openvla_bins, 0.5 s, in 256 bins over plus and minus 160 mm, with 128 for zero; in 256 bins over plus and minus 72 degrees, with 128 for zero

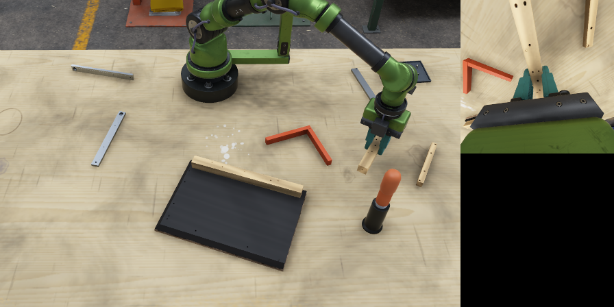R 357 -20 1182, 0 64 77, 85 41 -34, 22. Camera 983, 0 -64 -77

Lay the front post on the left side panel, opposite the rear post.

60 158 84 127 96 90 1
